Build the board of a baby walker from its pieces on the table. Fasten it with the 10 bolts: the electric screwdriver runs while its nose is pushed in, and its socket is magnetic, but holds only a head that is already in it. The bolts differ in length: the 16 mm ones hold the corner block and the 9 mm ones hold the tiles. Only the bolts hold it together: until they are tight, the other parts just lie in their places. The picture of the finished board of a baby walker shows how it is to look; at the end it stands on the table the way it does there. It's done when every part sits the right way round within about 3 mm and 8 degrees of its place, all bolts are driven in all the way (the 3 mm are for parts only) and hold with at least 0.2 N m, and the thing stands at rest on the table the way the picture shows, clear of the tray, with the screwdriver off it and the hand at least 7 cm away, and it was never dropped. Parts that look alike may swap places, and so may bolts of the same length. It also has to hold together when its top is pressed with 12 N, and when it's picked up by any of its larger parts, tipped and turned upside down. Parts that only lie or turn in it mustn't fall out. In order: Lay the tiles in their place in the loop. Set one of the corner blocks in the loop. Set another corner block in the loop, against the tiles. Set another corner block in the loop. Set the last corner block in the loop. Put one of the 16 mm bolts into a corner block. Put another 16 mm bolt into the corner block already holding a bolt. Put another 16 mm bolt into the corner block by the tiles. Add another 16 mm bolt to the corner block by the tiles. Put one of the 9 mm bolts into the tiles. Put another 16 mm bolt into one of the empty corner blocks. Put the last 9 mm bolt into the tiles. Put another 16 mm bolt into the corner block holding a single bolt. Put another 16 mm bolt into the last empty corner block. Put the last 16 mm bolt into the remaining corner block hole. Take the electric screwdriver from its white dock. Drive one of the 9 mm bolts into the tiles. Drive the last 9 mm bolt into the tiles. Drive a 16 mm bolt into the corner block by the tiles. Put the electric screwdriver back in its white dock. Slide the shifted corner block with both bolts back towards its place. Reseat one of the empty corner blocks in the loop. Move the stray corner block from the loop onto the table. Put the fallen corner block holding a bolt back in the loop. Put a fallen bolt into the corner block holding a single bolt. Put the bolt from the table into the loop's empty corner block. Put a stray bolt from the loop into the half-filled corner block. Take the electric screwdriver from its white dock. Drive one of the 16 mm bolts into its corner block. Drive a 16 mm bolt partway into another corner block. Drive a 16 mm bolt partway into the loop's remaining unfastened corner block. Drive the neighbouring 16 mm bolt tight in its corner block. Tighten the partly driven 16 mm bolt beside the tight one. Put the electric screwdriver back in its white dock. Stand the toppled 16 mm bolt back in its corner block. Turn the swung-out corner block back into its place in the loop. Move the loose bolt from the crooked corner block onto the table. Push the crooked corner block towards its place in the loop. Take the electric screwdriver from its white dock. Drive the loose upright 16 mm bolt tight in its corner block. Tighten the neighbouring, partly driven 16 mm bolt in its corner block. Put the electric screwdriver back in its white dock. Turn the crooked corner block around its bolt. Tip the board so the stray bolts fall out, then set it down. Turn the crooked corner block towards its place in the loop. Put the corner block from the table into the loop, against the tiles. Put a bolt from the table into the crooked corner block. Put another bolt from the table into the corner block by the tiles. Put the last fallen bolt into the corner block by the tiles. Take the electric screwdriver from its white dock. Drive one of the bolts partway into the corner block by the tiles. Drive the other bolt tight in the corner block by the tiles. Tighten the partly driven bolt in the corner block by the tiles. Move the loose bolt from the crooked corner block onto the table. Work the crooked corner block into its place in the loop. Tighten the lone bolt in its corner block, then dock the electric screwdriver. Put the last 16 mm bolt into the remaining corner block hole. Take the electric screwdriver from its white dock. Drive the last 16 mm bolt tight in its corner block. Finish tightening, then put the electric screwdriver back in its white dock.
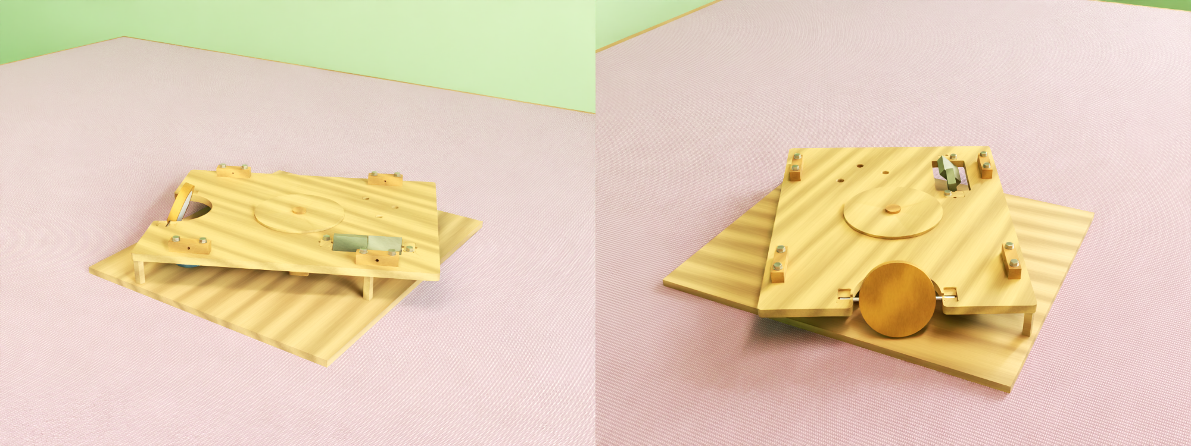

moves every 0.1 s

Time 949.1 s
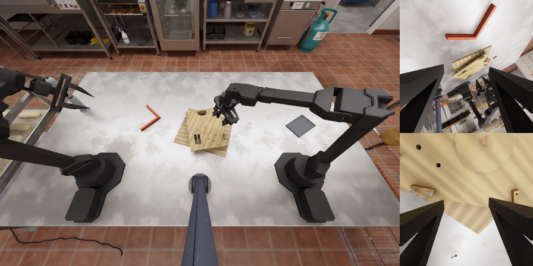C560 R523645344492599509456488589048 L378618350572568511533453582048 E500560

R494491515500523505500 L517504492507519515500
R495492515500523504500 L515504495508519515500
R495492514500523504500 L514503498509519515500
R495492514500523505500 L513502500510519515500
